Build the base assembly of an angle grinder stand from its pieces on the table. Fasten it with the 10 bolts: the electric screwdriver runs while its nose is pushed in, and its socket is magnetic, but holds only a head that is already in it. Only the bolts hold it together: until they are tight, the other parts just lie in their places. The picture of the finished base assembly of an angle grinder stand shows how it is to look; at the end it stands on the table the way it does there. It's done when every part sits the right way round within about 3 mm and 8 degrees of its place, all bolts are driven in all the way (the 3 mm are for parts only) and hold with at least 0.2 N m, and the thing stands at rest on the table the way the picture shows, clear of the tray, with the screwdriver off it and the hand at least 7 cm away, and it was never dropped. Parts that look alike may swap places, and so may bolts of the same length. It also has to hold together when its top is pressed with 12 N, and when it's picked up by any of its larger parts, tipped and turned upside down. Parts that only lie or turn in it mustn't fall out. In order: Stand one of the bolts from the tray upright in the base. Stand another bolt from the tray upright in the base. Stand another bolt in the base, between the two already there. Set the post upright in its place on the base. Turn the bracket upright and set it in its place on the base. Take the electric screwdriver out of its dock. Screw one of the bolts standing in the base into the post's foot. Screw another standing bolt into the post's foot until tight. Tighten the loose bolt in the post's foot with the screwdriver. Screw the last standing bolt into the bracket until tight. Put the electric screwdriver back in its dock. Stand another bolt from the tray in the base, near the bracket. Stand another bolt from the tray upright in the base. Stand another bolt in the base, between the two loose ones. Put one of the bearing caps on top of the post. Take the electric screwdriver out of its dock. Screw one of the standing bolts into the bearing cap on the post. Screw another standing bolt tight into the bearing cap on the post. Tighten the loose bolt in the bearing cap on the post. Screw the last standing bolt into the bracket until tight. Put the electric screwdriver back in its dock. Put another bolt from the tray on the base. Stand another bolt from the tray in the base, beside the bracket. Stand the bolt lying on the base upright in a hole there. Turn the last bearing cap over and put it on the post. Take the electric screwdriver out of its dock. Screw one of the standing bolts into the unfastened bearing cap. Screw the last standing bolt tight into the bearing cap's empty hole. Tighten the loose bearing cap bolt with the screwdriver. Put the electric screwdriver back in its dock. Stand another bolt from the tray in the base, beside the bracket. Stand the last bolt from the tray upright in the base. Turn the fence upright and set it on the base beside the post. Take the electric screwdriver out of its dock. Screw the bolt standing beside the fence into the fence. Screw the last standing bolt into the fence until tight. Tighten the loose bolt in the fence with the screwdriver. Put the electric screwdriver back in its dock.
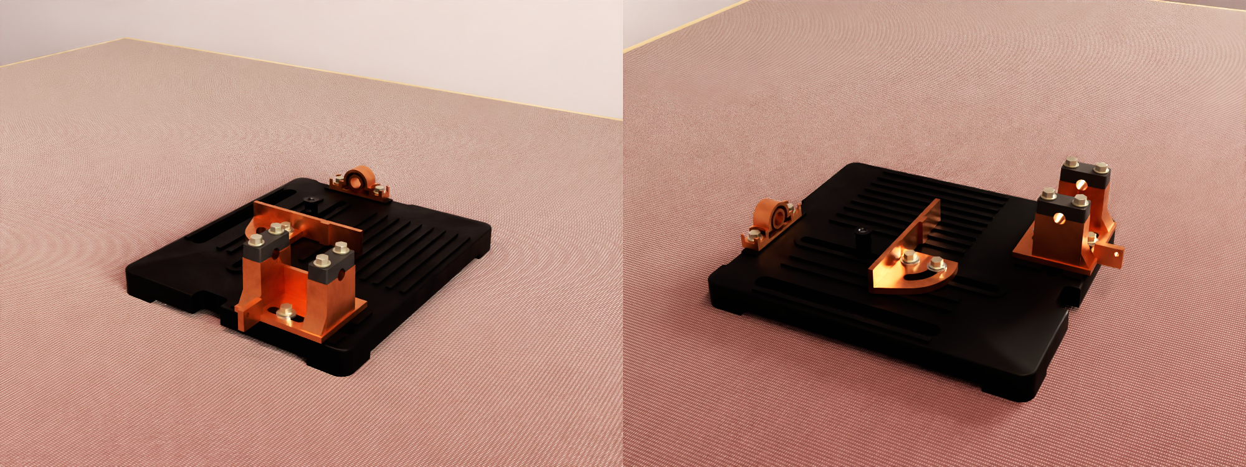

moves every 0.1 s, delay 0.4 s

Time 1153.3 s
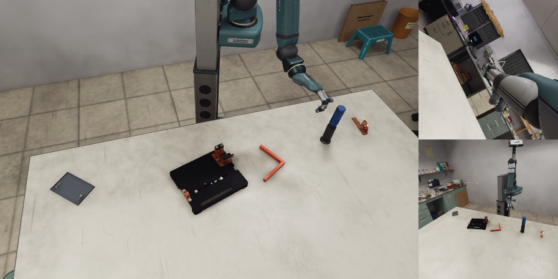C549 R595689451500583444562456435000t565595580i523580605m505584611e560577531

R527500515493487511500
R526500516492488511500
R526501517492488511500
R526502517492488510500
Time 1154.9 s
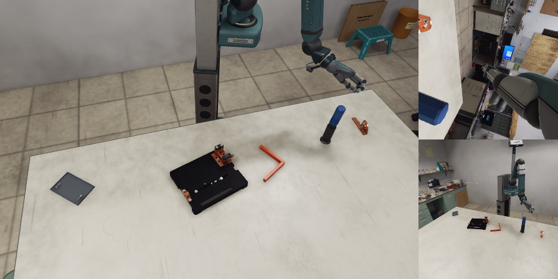C549 R636691475509547412600495508000t565595580i523580605m505584611e580582539

R502550500
R501550499
R500546500
R500540501
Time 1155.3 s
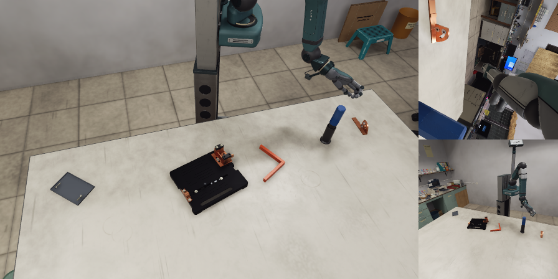C549 R639706477511544411599500512000t565595580i523580605m505584611e589593533

R500528501
R500517502
R500508502
hold
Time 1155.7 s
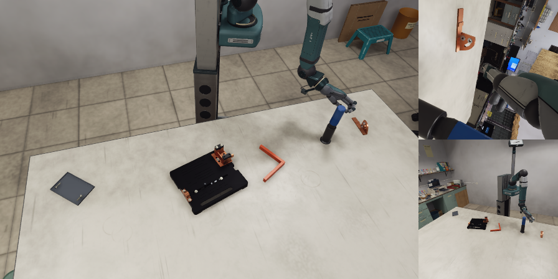C549 R639725477511544411599500512000t565595580i523580605m505584611e596610526

hold
hold
hold
hold
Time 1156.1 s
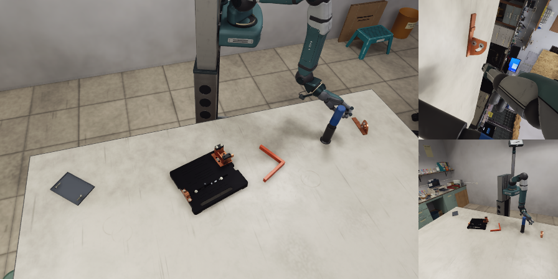C549 R639730477512544411599499513000t565595580i523580605m505584611e597615525

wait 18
R498500496499501500500
R495500491499502500500
R492500485500503500500
R489500480500505500500
R487500477500505500500
R487501477500505500500
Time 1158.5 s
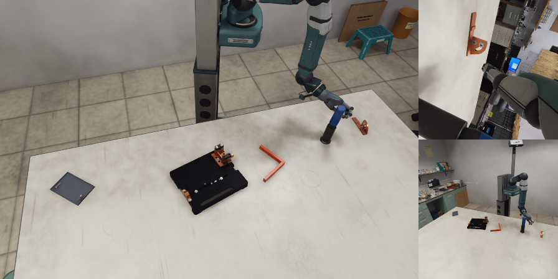C549 R638729476511543411599499512000t565595580i523580605m505584611e597615524

R489500481500504500500
R490500485500504500500
R493499490
R495500494
